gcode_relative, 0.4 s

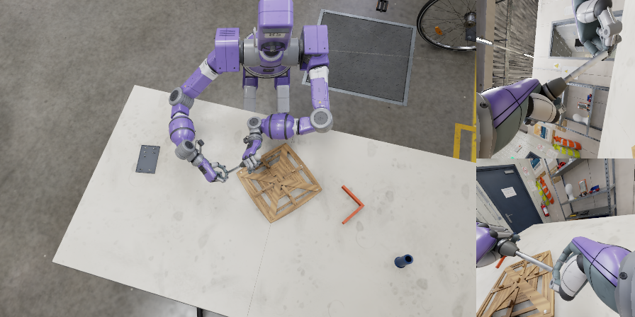R 559 -192 121, -14 81 -57, 99 17 0, 0, tips 18 41 106, 19 54 107, 7 45 65, -10 42 58. L 590 -64 205, 86 39 -32, -50 59 -63, 0, tips 35 -63 103, 20 -37 69, 6 -36 68, -9 -33 62. Base. Camera 1170 -88 1689, -40 -4 -92, -1 100 -3

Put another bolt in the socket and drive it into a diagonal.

T1 G91 G1 X1.5 Y-0.8 Z1.1
T2 M100 (middle) -1.4 1.0 0.0
